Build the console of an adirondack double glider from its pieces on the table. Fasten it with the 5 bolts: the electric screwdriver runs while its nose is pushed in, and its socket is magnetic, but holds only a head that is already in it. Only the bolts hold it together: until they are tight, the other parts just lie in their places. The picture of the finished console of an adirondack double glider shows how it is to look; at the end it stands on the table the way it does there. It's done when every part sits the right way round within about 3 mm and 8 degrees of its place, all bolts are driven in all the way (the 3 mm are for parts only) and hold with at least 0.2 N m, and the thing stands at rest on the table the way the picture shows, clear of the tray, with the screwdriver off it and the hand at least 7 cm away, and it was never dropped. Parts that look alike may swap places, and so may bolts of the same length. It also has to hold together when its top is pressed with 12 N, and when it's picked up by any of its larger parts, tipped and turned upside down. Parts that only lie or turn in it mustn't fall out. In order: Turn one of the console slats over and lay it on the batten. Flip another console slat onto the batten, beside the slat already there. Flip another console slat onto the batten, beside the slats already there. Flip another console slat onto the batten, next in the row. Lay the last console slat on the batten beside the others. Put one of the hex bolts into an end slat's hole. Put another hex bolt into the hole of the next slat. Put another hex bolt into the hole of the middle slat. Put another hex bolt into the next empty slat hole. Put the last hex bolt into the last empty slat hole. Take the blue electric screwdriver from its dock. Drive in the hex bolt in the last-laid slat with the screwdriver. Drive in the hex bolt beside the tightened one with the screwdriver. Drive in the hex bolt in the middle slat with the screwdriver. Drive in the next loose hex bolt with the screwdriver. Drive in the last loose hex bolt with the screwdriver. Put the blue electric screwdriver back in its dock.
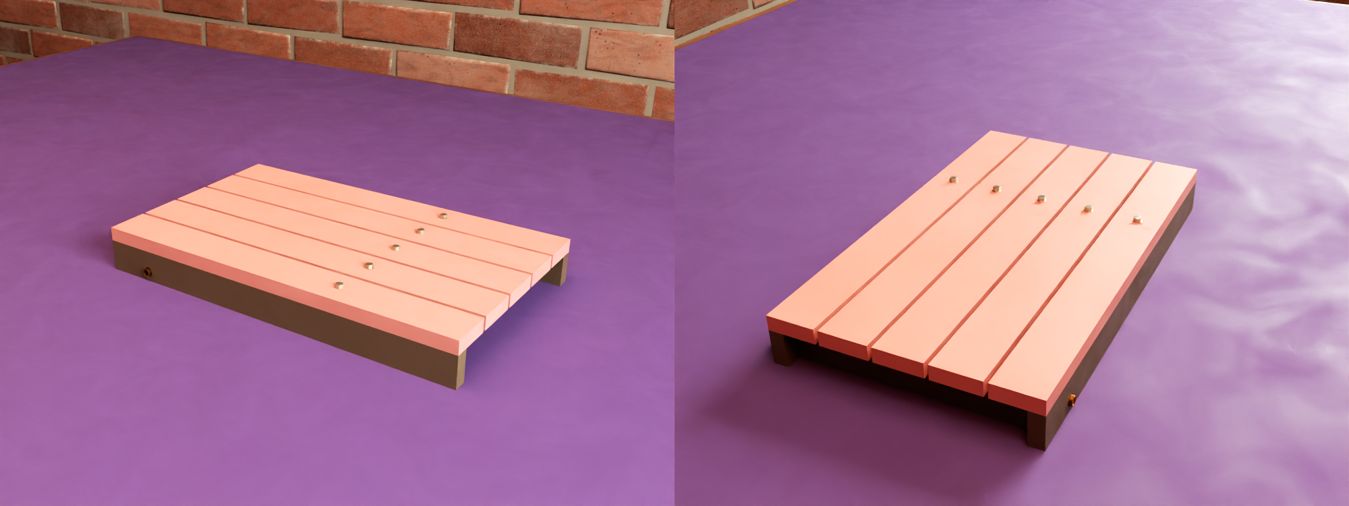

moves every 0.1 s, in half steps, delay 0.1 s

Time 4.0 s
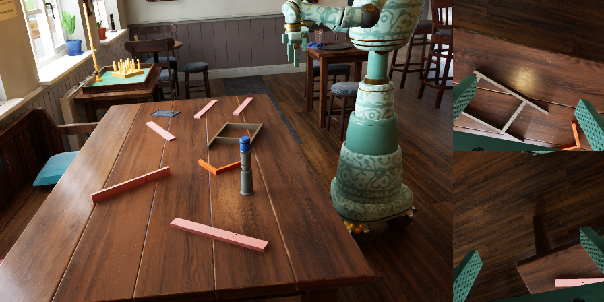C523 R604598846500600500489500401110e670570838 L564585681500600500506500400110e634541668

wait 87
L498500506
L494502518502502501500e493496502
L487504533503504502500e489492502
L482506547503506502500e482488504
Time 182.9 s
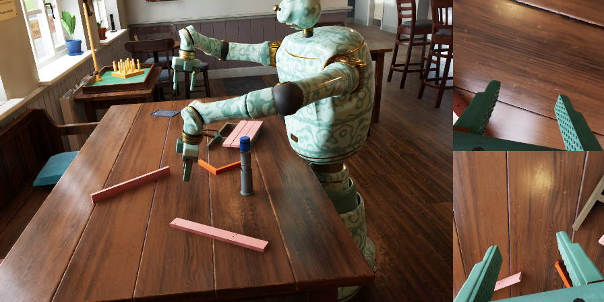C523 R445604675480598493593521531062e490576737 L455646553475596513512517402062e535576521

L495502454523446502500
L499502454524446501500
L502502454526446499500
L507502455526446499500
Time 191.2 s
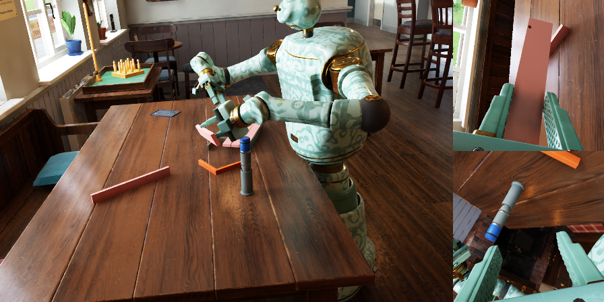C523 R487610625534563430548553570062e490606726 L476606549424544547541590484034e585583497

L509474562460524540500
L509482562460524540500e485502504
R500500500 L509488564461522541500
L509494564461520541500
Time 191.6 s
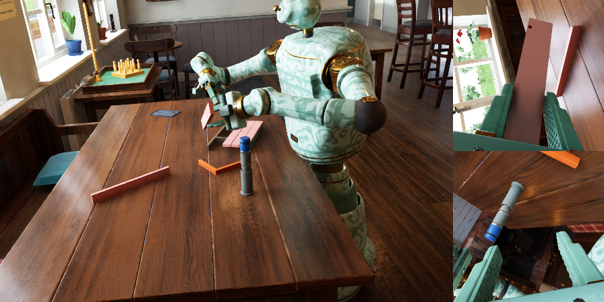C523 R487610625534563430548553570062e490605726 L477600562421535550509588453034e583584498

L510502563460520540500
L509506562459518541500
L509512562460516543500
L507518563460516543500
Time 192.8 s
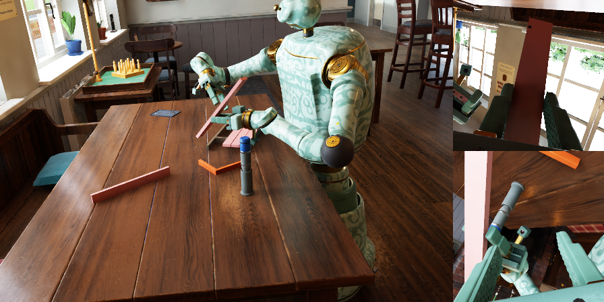C523 R487611625534563430548553570062e490605726 L481614602417507556444490418034e568615512

L511544558461504541500
L508538549469502534500
L506528535478502523500
hold
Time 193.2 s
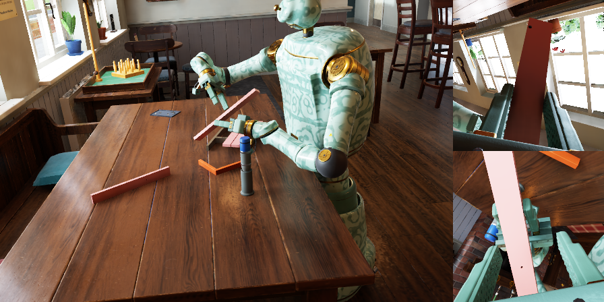C523 R487611625534563430548553570062e490605726 L483624614418499557451452427034e567627522

L502504504498500503500
hold
L502498501500500500500
hold
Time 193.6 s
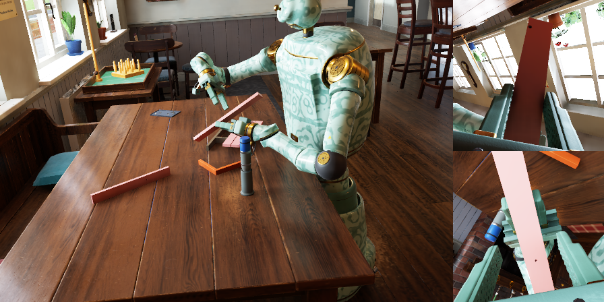C523 R487610625534563430548553570062e490605726 L483626616418497557453446430034e568629524

hold
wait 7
R509502492
R524506478
R535512467499498502500
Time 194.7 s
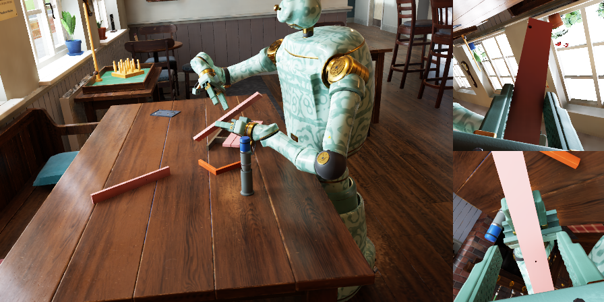C523 R487611624534563430548553570062e490606725 L483626616418498557453446430034e567629523

R539514462
R532516464
R522516474
R509512484498500499500
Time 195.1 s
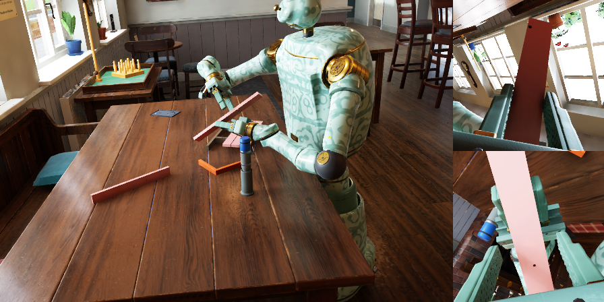C523 R494614617534563430547553570062e489609720 L483626616418498557453446430034e567629523

hold
R501500498
hold
hold
hold
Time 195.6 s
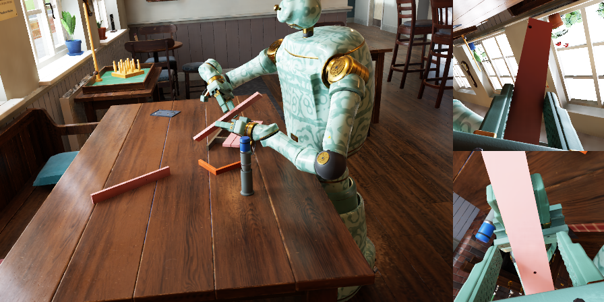C523 R495615615534562429547554570062e489611718 L483626616418498557453446430034e567629523

L500500500
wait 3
R502498501500500500460
R502498501500500500460
R502500501500500500460
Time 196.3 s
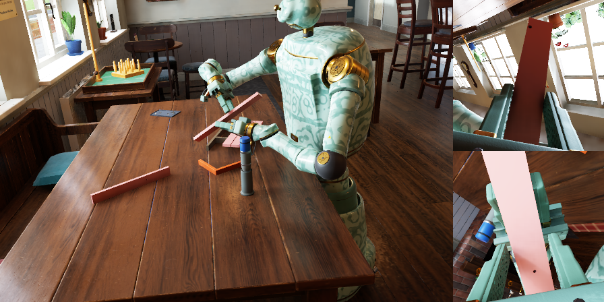C523 R495615615534562430547553570034e489611718 L483626616418498557453446430034e567629523

R500500500500500500490
R500500500500500500490
R500498500500500500490
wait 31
L503498500500500500518
hold
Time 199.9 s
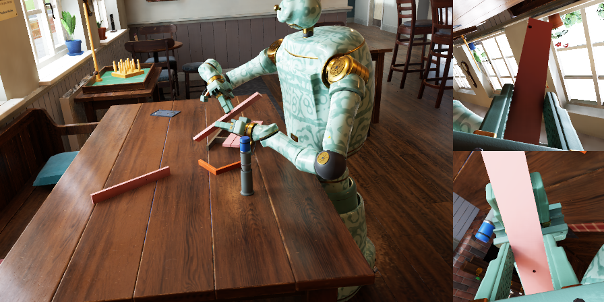C523 R495615615535562430547553570034e489611718 L483626616418498557453447430034e567629523

hold
L500500500
hold
R500494507 L513500492
R494486518 L531500479e530490477
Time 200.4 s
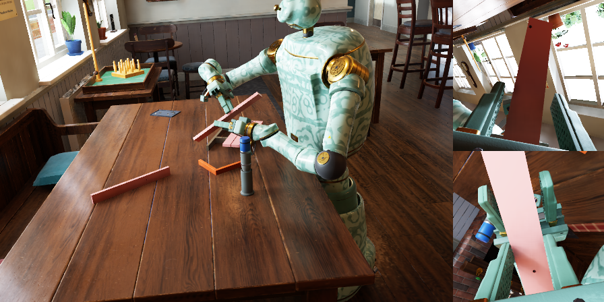C523 R495615615535562430547553570034e489611718 L483626615418498557453447430052e567629523

R491490536509506494500 L545494461500500493500
R488506556522516487500 L548488446503498480505
R487526573532524481500 L535476437504496465500
R488536582538528479500 L517466435505496451500
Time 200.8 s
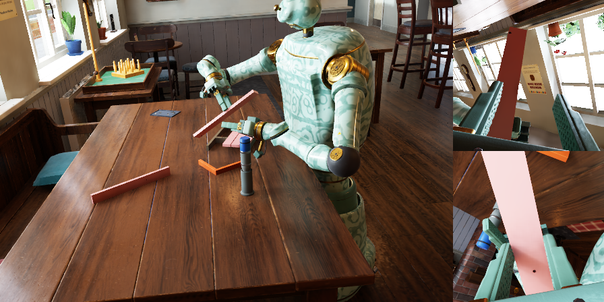C523 R493615624533567433556543571034e490606724 L492624606418505556448453429057e575623515

R486542585541532479500 L504462435505494441500
R486544588540536480500 L501462436504492438500
R488542586539536482500 L504462435504492438500
R490540583538534483500 L505462434502490441500
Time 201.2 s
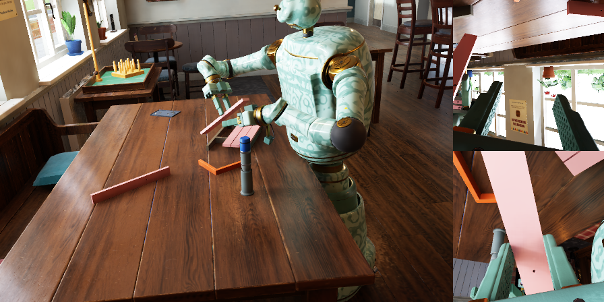C523 R490624642529579446577514562034e494598737 L493617592423536553438479425057e573598503

R488540579538536486500 L506464429501488443500e516382482
R488540579537538488500 L505464426501488443500
R487540583536540489500 L506462422498486443505
R486538585536542492500 L508464416493484442500
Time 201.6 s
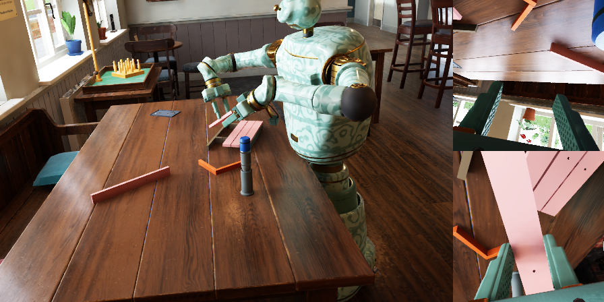C523 R487633659525589461591491539034e500592745 L495609577440564548442506419057e577575498

R486538588538542493500 L508468406489482442500
R486538588536544495500 L508474396484478445500
R485540586535544497500 L508480390479474452500
R485538586534544501500 L506488386473470459500e487458510
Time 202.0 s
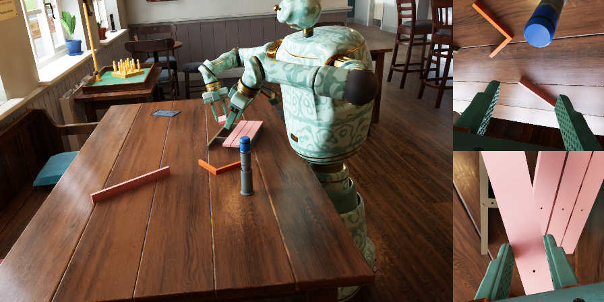C523 R484641677520596478598481505034e507587752 L496604557464587534460518410062e577565499

R486534578532542501500e522490517 L504496382469466469500
R490526563525534504500 L502502381464462478500e495470506
R494520541516522502500e510502507 L500508390466464485500
R497506520509510502500 L502500414472470491500e499480504
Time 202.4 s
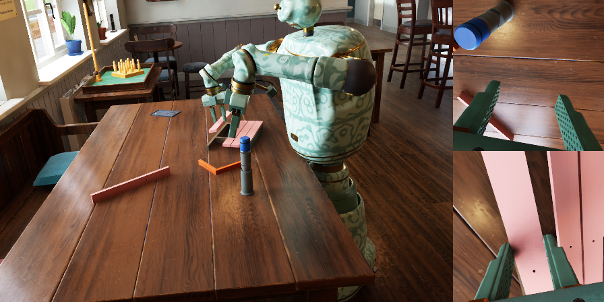C523 R482648692515599493595484474034e512584756 L497603532477597507486504401062e576559500

L505506444481478496500
L501496473488490499500
L502502491
hold
